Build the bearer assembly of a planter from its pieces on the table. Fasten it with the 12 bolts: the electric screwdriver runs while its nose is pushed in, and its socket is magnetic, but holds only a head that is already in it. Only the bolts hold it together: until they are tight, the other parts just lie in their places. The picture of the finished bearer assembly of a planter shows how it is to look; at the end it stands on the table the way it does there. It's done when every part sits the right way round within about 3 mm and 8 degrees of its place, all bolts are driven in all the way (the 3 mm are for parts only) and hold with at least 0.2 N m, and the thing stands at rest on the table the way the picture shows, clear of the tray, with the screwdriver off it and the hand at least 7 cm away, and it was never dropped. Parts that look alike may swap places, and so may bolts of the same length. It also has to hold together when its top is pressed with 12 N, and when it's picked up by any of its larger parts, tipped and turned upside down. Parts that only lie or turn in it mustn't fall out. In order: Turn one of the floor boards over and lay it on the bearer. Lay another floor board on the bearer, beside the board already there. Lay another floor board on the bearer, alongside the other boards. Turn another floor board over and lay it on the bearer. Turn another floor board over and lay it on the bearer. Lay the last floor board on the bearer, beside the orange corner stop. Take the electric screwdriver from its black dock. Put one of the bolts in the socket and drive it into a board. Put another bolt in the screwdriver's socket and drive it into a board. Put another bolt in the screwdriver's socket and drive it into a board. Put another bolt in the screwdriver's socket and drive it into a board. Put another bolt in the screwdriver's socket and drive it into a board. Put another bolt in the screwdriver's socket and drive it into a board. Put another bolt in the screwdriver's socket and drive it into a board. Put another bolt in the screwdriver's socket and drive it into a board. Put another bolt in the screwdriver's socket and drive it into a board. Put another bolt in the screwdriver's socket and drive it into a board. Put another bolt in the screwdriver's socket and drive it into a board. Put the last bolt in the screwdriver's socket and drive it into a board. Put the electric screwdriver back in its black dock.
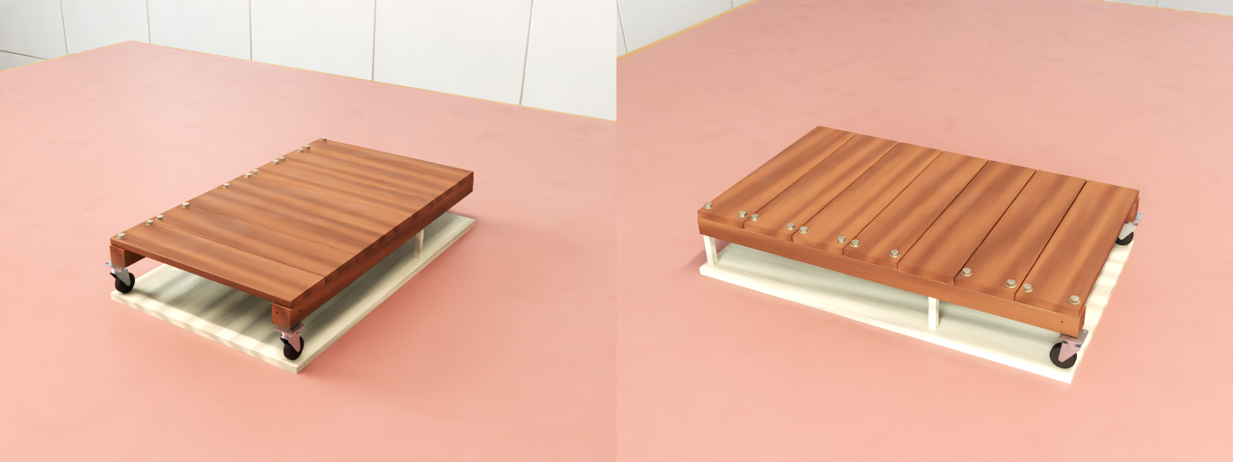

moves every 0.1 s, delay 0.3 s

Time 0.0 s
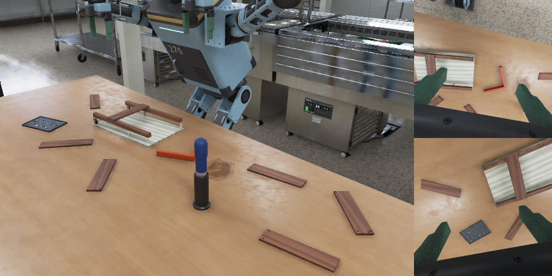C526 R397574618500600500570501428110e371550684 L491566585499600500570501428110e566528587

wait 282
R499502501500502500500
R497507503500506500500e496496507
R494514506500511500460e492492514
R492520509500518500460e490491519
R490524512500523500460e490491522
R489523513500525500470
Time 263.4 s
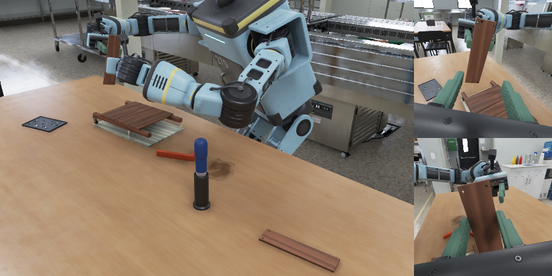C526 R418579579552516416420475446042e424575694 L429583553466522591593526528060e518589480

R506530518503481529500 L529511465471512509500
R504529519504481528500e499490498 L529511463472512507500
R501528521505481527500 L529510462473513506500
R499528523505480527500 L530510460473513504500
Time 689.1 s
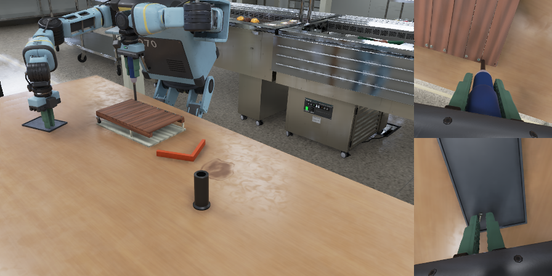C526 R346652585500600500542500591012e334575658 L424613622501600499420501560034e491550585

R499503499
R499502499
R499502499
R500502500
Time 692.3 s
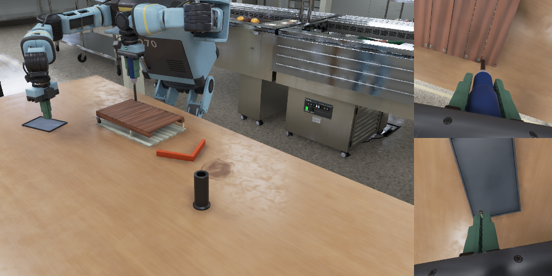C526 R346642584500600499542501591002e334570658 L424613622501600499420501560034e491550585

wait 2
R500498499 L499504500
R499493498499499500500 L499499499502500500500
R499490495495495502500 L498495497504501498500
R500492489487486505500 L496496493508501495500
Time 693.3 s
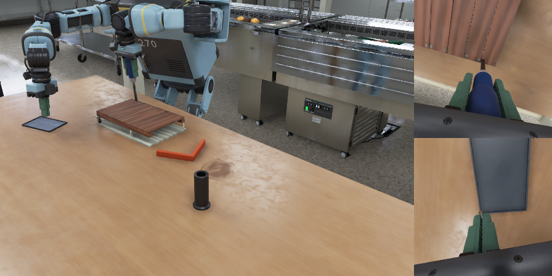C526 R346638580495599486528515595002e331568660 L423612620507599509421500561034e490551585

R512493487480473511500 L491504488513500492500
R515492489480473511500 L493503490511500493500
R517491491481472511500e491502513 L495502493507500495500
R519491493481472511500 L497499497503500498500
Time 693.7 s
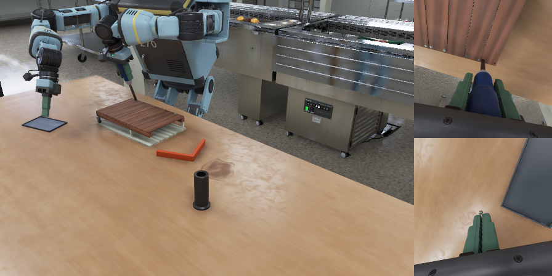C526 R349636573492587452485547587002e325567667 L418613614521593529420499560034e484557586

R521490494481472511500 L499495499500500500500
R522492498482472511500 L500489500497500502500
R523490501482472511500 L500481499495500503500
R525491503482472510500 L498474496495500503500
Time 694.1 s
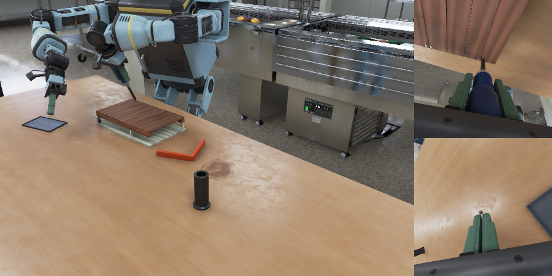C526 R357632569504569428445562556002e321568673 L417613612526589537420498560034e479560587

R528493506482471510500 L496469493494500504500
R529493508482471510500 L494468490490500507500
R530492511482472509500 L492470487487500509500
R530492515482472508500 L491471485485500510500
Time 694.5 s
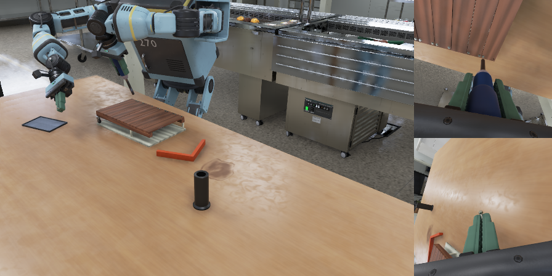C526 R367628570528551418420559509002e318572677 L416604611522592531420499561034e481555587

R529493518482471507500 L490472484485500510500
R528496521483471506500 L489472486488500509500
R529497525483471505500 L490477489491500507500
R528498528483471504500 L494490493495500504500
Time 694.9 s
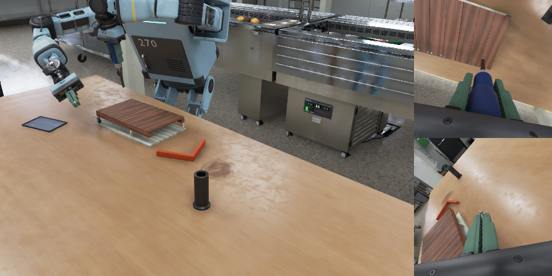C526 R381625575557535425420543459002e317575679 L412591605509599511421500561034e484545588

R527500530483470503500e505508493 L497499496
R527501532483470501500 Le500498501
R527500531485472500500 L500501499
R524499525488478499500 L500503500
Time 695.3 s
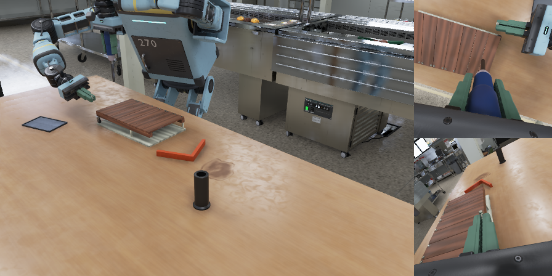C526 R393624587583523449445521419002e318579679 L409584600500600500421500561034e485539589

R521501517492485499500 L499506501
R517503507e508503491 L499506501
R512503501 L499504501
R506502500500500500500 L500502501
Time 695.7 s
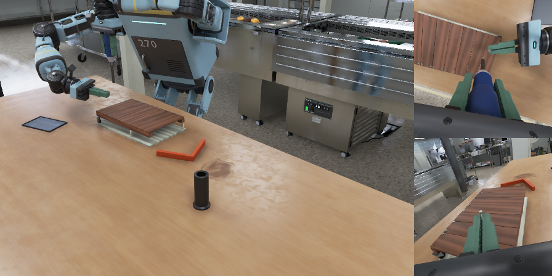C526 R404624598597516479479502402002e321583675 L409586600500600500421500561034e485539590

L501502500
hold
L500499500
hold
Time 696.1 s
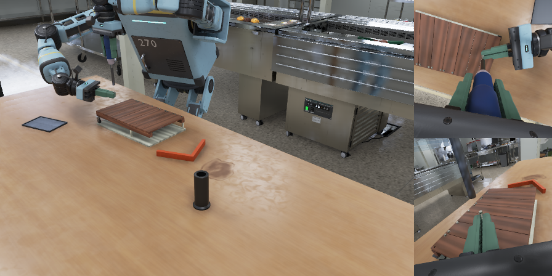C526 R408625599597515482482500402002e324584672 L408588600500600500421500561034e484540589

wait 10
L499503499
L498508497
L498511497
L499511499
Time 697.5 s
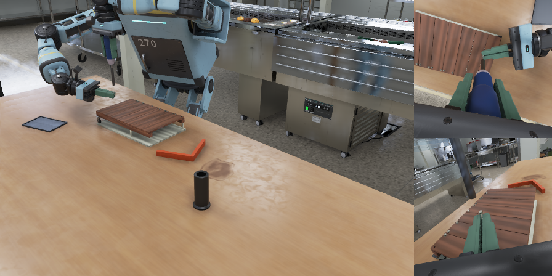C526 R408625599597515482482500402002e324584672 L408588600500600500421500561034e485540589

L500509500
L501506499
L501505499
L500506500
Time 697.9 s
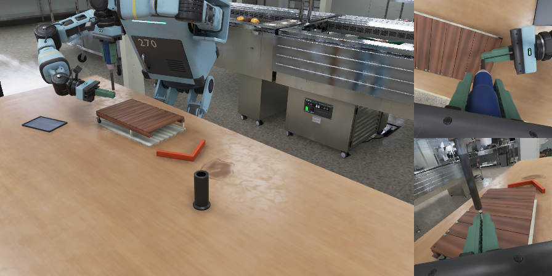C526 R408625599597515482482500402002e324584672 L408593599500600500421500561034e484542589

R501499500 L500507500
L500507500
hold
L500504501
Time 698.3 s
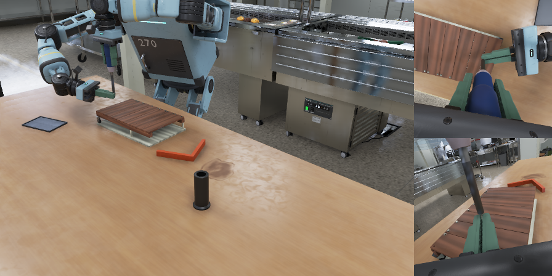C526 R408626599597516482482500402002e324584672 L408595599500600500421500561034e484544588

R500497500 L500501501
L501497500
L501497500
L501499500
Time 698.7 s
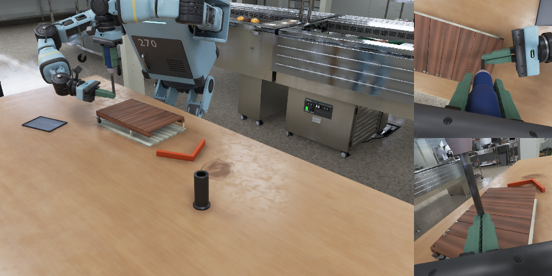C526 R408626599597516482482500402002e324584672 L408596599500600500421500561034e484544588

hold
hold
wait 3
R500500500500500500514
R500500500500500500511
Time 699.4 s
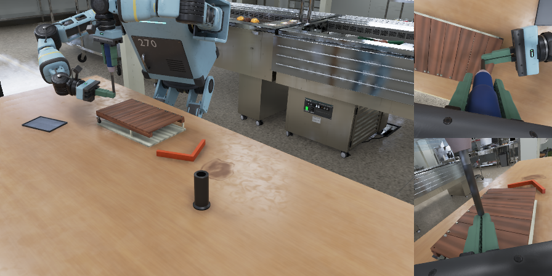C526 R408625599597515482482500402002e324584672 L408595599500600500421500561034e485544588

L500499500
hold
hold
R495499502 L500495502
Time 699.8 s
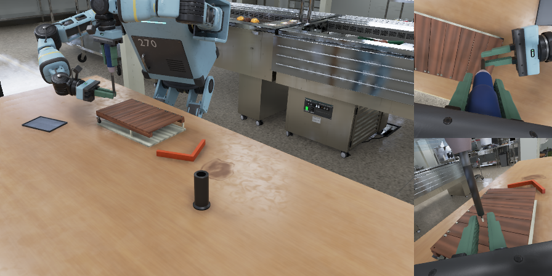C526 R408625599597515482482500402012e324584672 L408595599500600500421500561034e485544588

R487497503 L501490506
R476492509496497502500 L505491518
R466487518491492507500 L511497532
R462483524487488511500e484472517 L515503540499500499500
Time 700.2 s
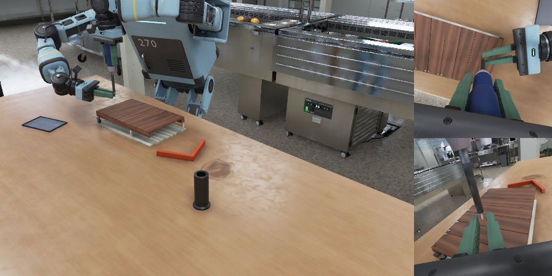C526 R406625600597515482482500402013e323584672 L408594600500600500421500561034e485543588

R462482527484485513500 L515507543
R463483528484484515500 L513511539
R462485528484484517500e489468519 L511514535
R462487528486484519500 L508514525
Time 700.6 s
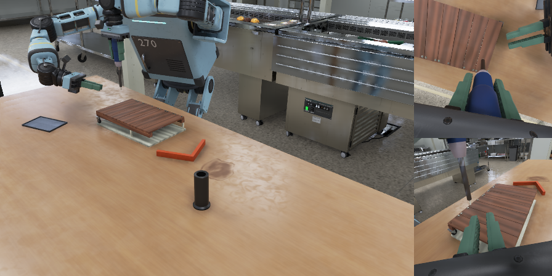C526 R392619608597525492496484401013e318577679 L413593614501600499421501561034e486541589

R460487528487484520500 L505512514
R459489527488485521500 L502507505
R458491526489487523500e494474527 L500502501
R456490528490488524500
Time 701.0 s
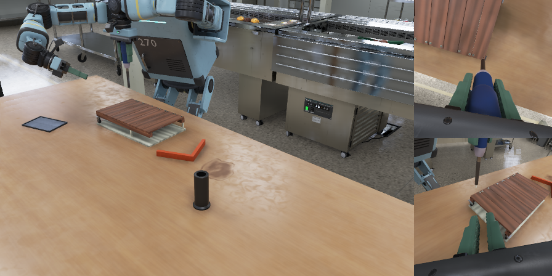C526 R375612620587549505525465410013e312563688 L418599627501600499421501561034e484541589

R454488528491489524500
R453490527493491525500
R452487524493493526500e499485532
R452485523494495526500
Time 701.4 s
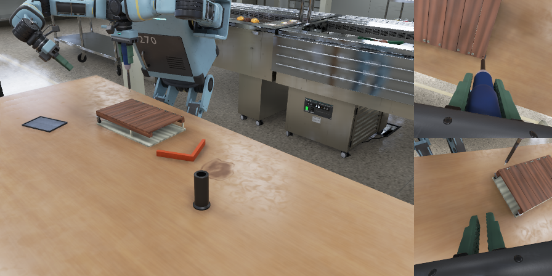C526 R356607632564576509553464423013e309553700 L418601627501600499421501561034e484540589

R453483523495496526500e499500530
R456480521496498524500 L500498500e500496501
R461483520497500521500e500503523 L500504500
R471485514498501516500 L500505500
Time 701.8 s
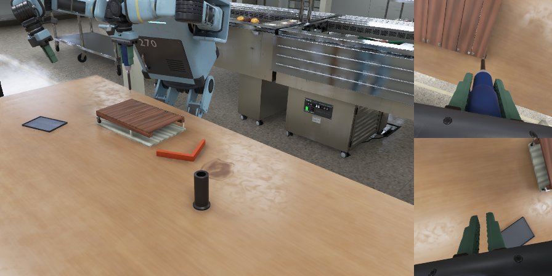C526 R336601642530595505571481432013e308548715 L418601627501600499421501561034e484543588

R481492510499501511500 L501506501
R490493504e499504504 L501502501
R497498501500500502500 L501503500
R499501500 L499502499
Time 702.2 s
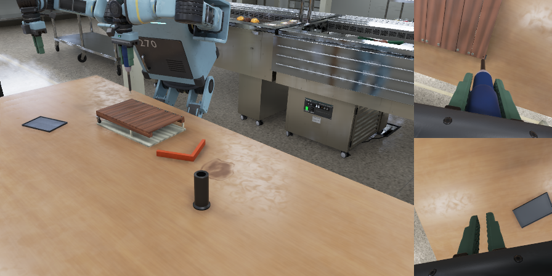C526 R321595650504600501574498432013e308549725 L418603628501600499421501561034e484544588

hold
L500499500
hold
hold
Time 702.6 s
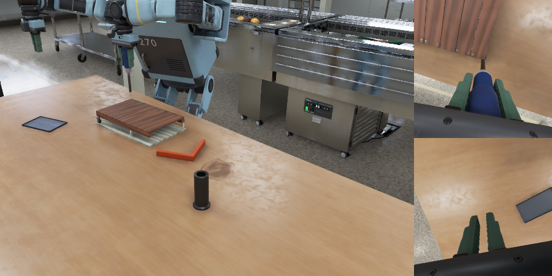C526 R320594651500600500574500432013e308550726 L418604627501600499421501561034e484544588

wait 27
L500500500
L500502500
L500504500
L500506501
L500506501
L500504500
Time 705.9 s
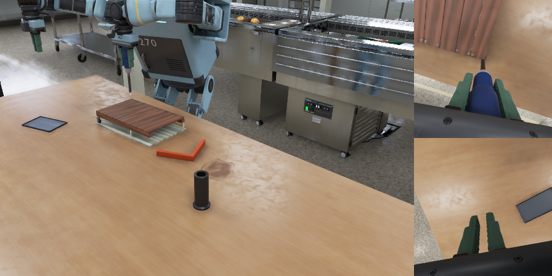C526 R320594651500600500574500432013e308550726 L418604627501600499421501561034e484544588

L500502500
hold
hold
hold
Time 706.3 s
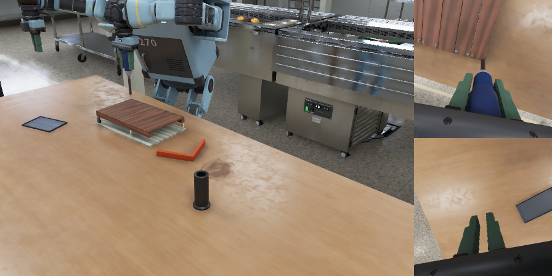C526 R320594651500600500574500432013e308550726 L418607627501600499421501561034e483545588

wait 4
L500501500
L500503501
L500504501
L500504500
L500503499
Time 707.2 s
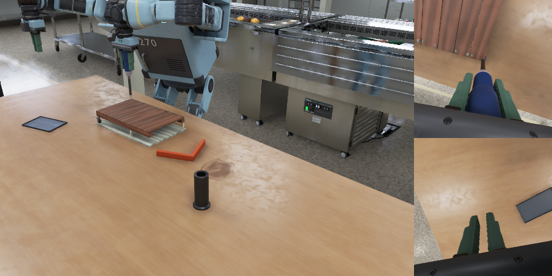C526 R320594651500600500574500432013e308550726 L418608627501600499421501561034e483546588

L500504499
L500505499
L500505499
L500499500
